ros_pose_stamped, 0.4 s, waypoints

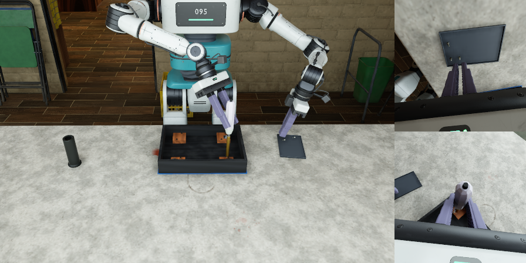R 589 91 183, 48 43 -77, 67 -74 0, 28. L 441 322 41, -3 -26 -97, 100 -9 -1, 9. Base. Camera 1538 -31 781, -83 1 -56, 1 100 0
right_pose: {position: {x: 0.5893, y: 0.0912, z: 0.1829}, orientation: {x: -0.877, y: -0.337, z: -0.319, w: 0.122}}
right_gripper: {position: 0.0282}
left_pose: {position: {x: 0.4408, y: 0.3217, z: 0.0414}, orientation: {x: 0.732, y: 0.668, z: -0.098, w: 0.086}}
left_gripper: {position: 0.0087}
base: {forward: 0.0000, left: 0.0000, turn_left: 0.000}

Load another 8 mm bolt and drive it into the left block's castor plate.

right_pose: {position: {x: 0.5892, y: 0.0909, z: 0.1838}, orientation: {x: -0.877, y: -0.336, z: -0.320, w: 0.122}}
right_gripper: {position: 0.0002}
left_pose: {position: {x: 0.4410, y: 0.3222, z: 0.0302}, orientation: {x: 0.731, y: 0.669, z: -0.098, w: 0.087}}
left_gripper: {position: 0.0094}
